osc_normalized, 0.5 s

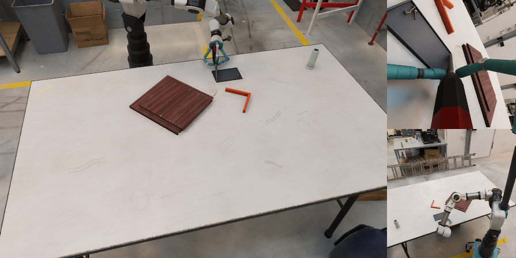R 555 -122 791, 30 -90 -31, -76 -42 49, 18, tips 0 -16 166, 14 5 166, -14 6 166. Base. Camera 903 -1390 1783, -23 61 -76, 93 36 1

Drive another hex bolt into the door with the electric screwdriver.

[0.013, -0.030, -0.018, -0.007, -0.004, 0.000, 0.97, 0.000, 0.000, 0.000, 0.000, 0.000, 0.000, 0.000, 0.000, 0.000, 0.000, 0.000, 0.000]
